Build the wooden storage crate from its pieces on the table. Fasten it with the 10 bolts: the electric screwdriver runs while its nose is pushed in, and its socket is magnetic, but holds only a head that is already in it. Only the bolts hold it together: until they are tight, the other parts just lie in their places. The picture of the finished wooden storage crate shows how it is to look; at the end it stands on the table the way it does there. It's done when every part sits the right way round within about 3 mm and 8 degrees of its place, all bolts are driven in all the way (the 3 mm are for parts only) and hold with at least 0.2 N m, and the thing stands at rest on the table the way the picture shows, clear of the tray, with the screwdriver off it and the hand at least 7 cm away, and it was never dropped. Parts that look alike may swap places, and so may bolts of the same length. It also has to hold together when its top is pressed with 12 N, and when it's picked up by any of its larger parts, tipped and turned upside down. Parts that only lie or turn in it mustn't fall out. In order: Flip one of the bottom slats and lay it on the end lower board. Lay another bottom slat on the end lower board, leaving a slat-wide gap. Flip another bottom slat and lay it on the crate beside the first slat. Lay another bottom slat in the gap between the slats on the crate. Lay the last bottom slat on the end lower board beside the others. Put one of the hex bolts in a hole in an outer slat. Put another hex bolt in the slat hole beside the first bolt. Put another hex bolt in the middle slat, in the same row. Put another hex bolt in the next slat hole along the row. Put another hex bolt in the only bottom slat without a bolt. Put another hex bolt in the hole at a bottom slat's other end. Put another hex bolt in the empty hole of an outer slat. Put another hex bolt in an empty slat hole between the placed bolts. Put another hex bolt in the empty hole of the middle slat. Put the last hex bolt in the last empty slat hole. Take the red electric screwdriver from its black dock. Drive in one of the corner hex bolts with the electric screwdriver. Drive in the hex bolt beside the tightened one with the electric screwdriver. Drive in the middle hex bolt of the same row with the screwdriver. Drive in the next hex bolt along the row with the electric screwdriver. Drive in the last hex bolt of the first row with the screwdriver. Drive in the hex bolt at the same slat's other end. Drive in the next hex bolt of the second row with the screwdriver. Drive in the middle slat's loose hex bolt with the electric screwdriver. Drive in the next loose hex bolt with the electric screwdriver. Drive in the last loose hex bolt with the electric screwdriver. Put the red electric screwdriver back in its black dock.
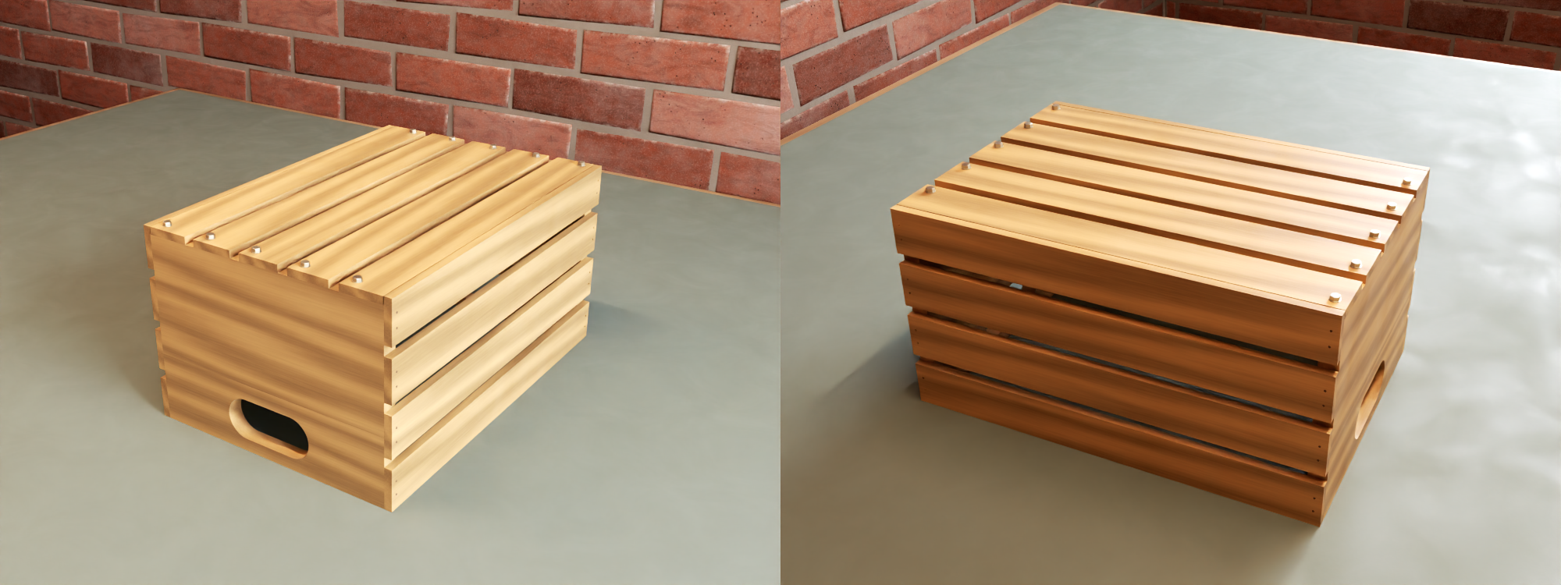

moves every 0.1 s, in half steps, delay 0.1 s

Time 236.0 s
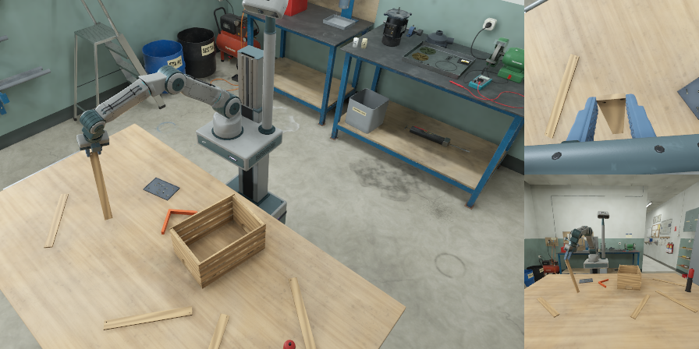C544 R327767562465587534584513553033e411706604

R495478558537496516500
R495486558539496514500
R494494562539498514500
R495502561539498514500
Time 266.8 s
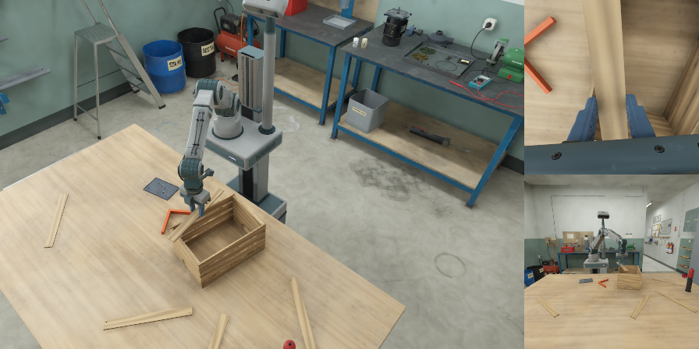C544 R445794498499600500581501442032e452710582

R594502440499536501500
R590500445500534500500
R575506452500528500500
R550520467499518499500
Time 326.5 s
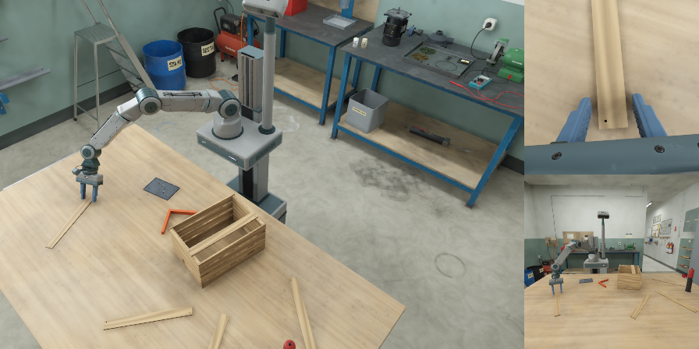C544 R301841560486587452404500529048e377741616

hold
hold
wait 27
R500500500500500500460
R500500500500500500460
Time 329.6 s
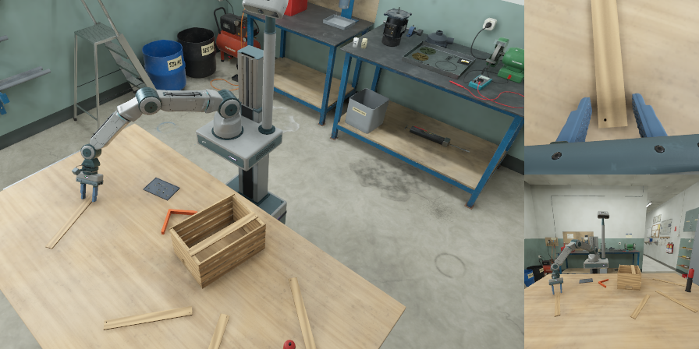C544 R301841560486587453404500529046e377741616

R500500500500500500460
R500500500500500500490
R500500500500500500490
R500500500500500500490
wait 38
R508500500500498500500
R527500501500492500500
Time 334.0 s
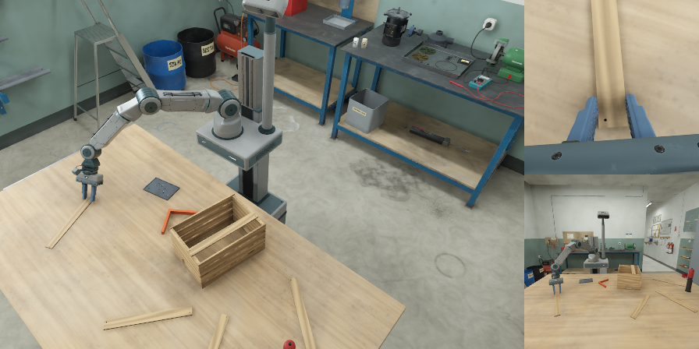C544 R301841560486587453404500529032e377740616

R551500504500484500500
R574500506500476500500
R587500507500472500500
R592500507500470500500
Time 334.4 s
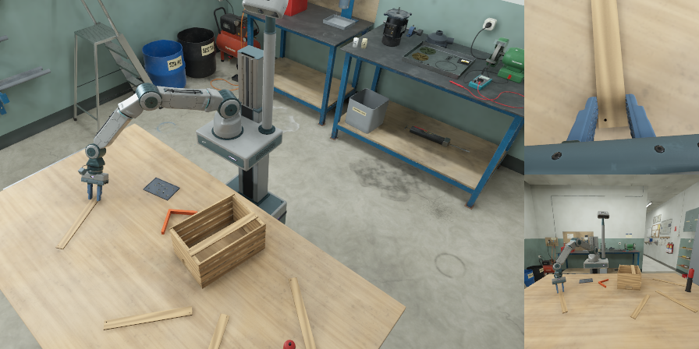C544 R315841561493587451401500514032e379732620

R592500510501468499500e505460530
R592498510500468497500
R592498510500470497500
R591498508499470499500
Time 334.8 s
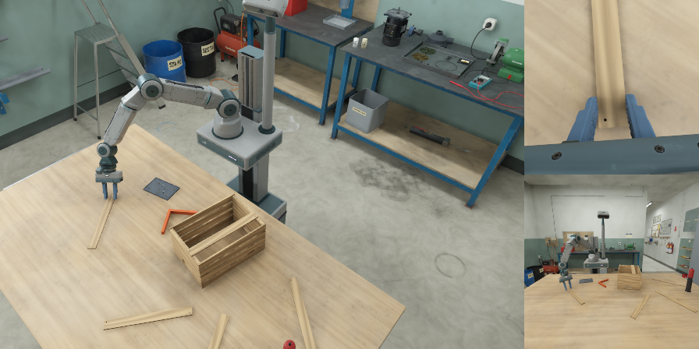C544 R331841563503587451400500495032e380724625

R581498507500472500500
R560500507500480500500
R537500504500488500500
R516500501499494499500
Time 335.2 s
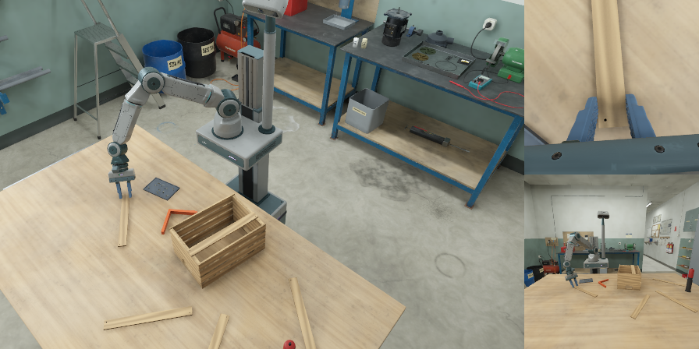C544 R346841565511587452402500478032e382720628

hold
hold
hold
R501498501
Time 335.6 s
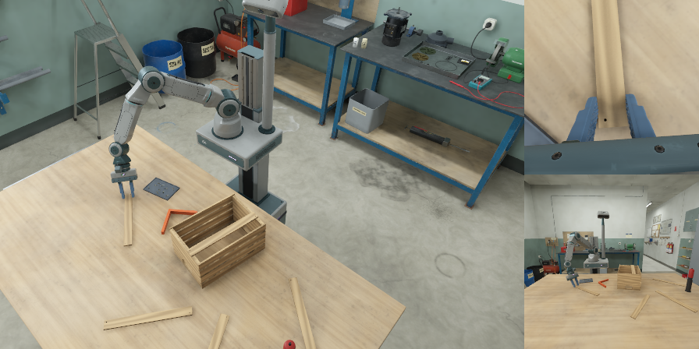C544 R347841565512587452403500477032e381720628

hold
hold
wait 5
R500500500500500500515
hold
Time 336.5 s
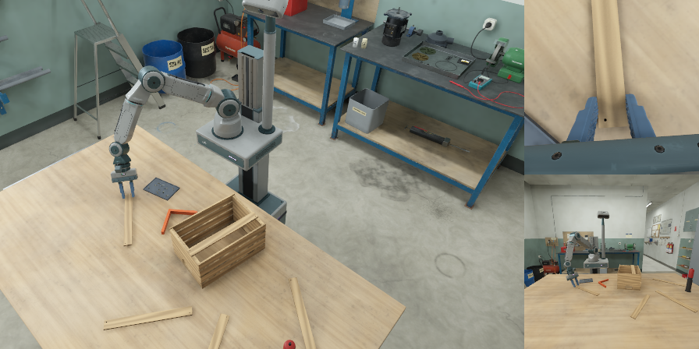C544 R347841565512587452403500477041e382720628

hold
hold
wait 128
R500492500
R499478499
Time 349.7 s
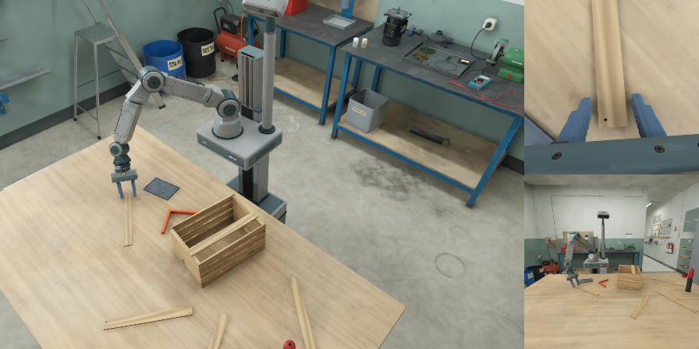C544 R347840565512587452403500477047e382720628

R500464492504500501500
R505462477511500502500
R513468454523500505500
R520482431533500506500
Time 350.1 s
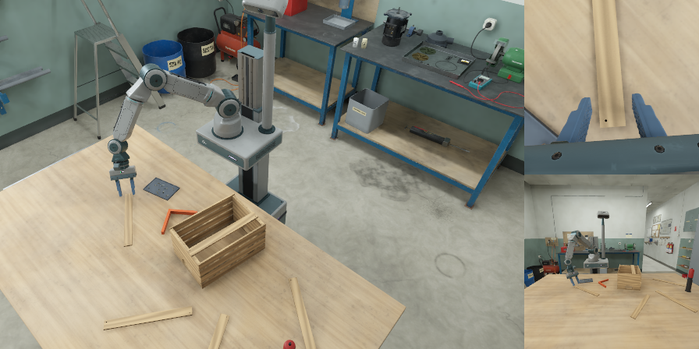C544 R348834561510590458403501477047e389715620

R523490414538500509503
R523496409541500511500
R520496412541500511496
R519498419537500510500
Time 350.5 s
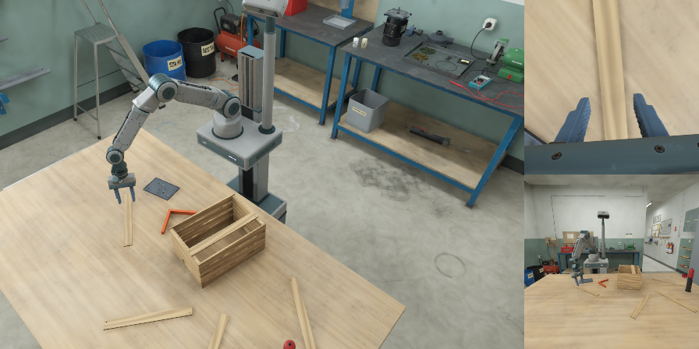C544 R352832546505598481403501477050e405720595

R513506436531500507500
R509524459520500505500
R505538480511500502500
R501544493
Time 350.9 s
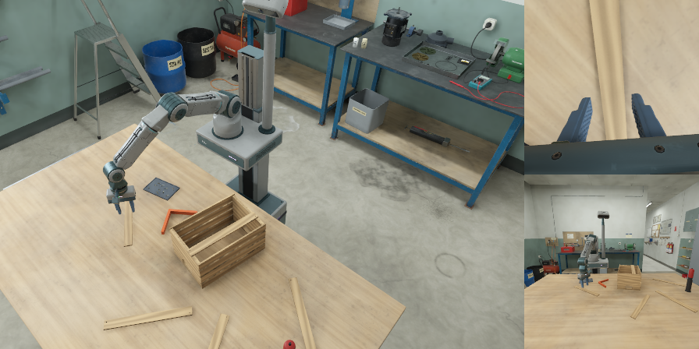C544 R354835534501600500403501477046e411731583

R499538499
R499528501
R499514501
R499508501
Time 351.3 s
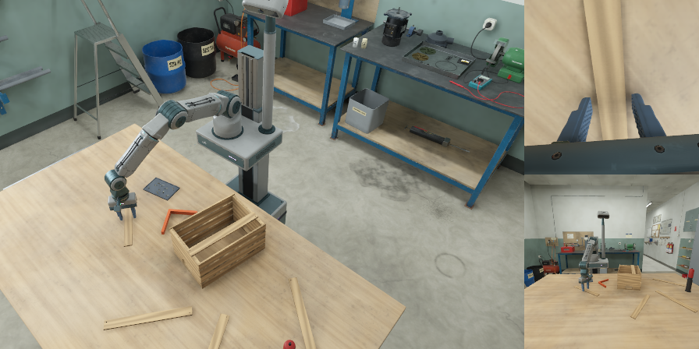C544 R354842534500600501403501477046e410735582

hold
R500502500
hold
hold
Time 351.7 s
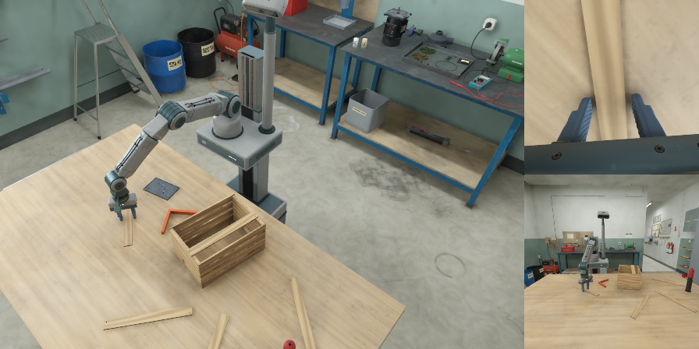C544 R354842534500600501403501477046e410735582

hold
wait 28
R500500500500500500460
R500500500500500500460
R500500500500500500467
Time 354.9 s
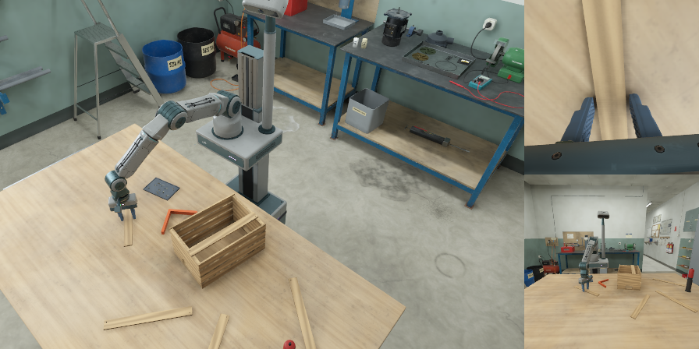C544 R354842534500600501403501477032e410735582

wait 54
R500494500
R500478500
R501458499
R508442497500494500500
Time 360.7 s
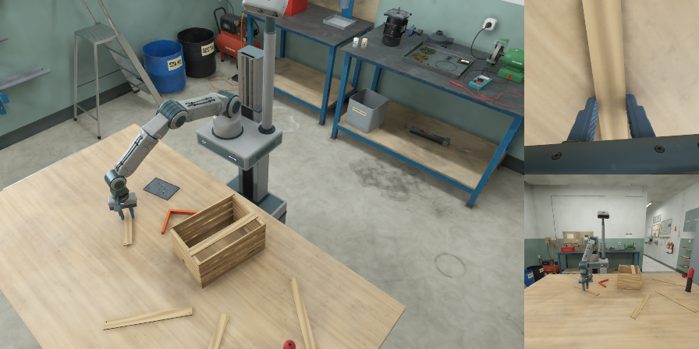C544 R354838534500600500403500477032e411733582

R522430494500486500500
R542422487500476500500
R559414481500468500500
R566412479500462500500
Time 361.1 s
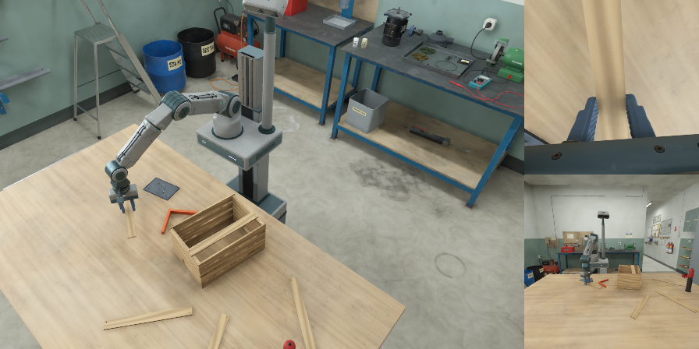C544 R361823532500600500407500463032e417721585

R566412479500460500500
R566418479503460500500
R569426477503460500500
R571434476501460499500
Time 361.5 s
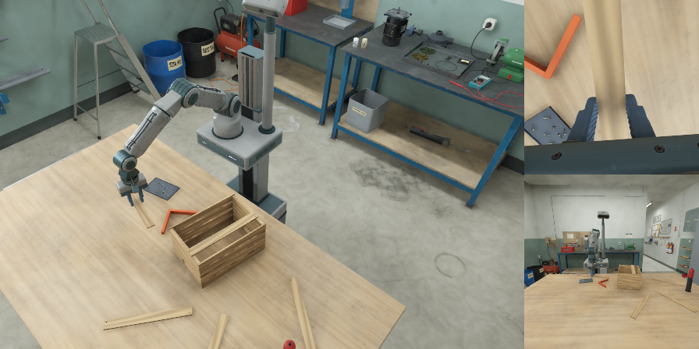C544 R375807527499600501421500439032e426710589

R573440475500460500500
R570450475500460500500
R570460472500460500500
R568472474501460499500
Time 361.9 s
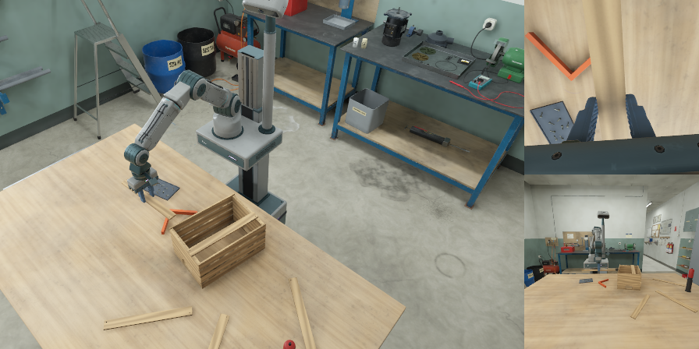C544 R389796522499600500441500419032e433704591

R569482477501460499500
R569492477500460500500
R567496478500460500500
R569500477500460500500
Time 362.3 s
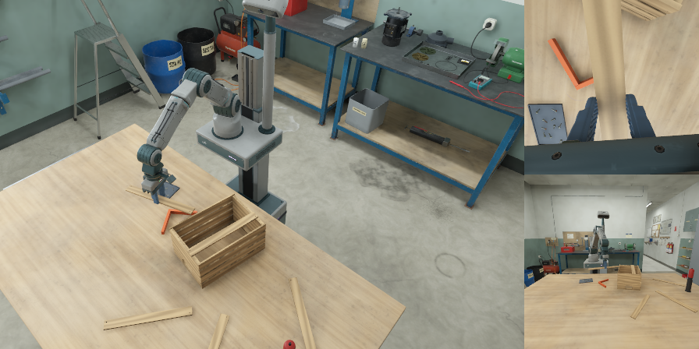C544 R405794517499600501470500405032e438702591

R570500475499460499500
R570500475499460499500
R569500477500460500500
R567500478500460500500
